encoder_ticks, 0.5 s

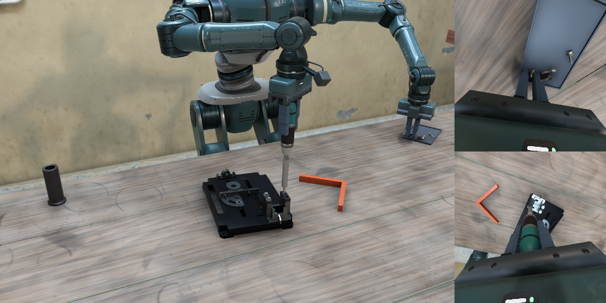R joints 92 25 -84 67 -91 97 12, 577 -159 254, 1 0 -100, 50 -87 0, 30. L joints 37 86 -69 100 -100 59 139, 331 485 15, 0 0 -100, 84 55 0, 10. Torso joints 396. Base. Camera 1364 -634 655, -82 34 -45, 38 92 0
3096,2333,1097,2808,1009,3149,2183,30,2463,3022,1262,3183,907,2717,3635,10,396,0,0,2048

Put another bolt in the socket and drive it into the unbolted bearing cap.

3097,2331,1098,2807,1009,3151,2183,0,2461,3019,1260,3180,905,2714,3636,0,396,0,0,2048
